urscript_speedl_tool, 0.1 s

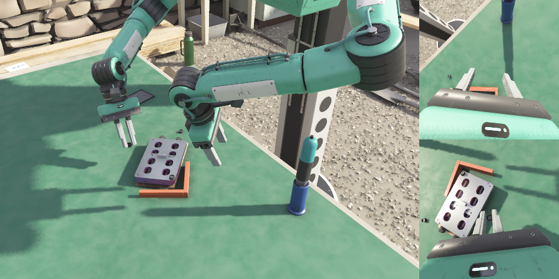R -232 685 913, 25 86 -44, -88 1 -48, 15. L 24 608 779, 33 93 15, -21 23 -95, 66. Base. Camera 1527, 0 59 80, 100 0 0

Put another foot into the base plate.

speedl(in_tool([0.183, 0.053, 0.101, 0.55, 0.14, -0.87]), a=5) # right
rq_move(233) # right
speedl(in_tool([0.219, -0.044, -0.064, -0.27, -0.21, 0.97]), a=5) # left
rq_move(102) # left
set_base([0.000, 0.000, 0.00])
